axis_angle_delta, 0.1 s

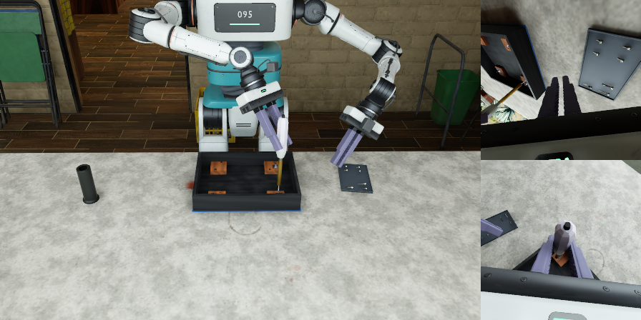R 581 96 195, 48 43 -76, 67 -75 0, 28. L 484 284 69, 37 -51 -78, -2 83 -56, 9. Base. Camera 1538 -31 781, -83 1 -56, 1 100 0

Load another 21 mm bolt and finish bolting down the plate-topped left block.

right position: 0.0 0.0 0.1; rotation: 0.79 -0.58 0.18 0.1; gripper: 0.0
left position: 0.2 0.6 -0.2; rotation: 0.64 -0.24 -0.73 9.3
base: 0.0 0.0 0.0
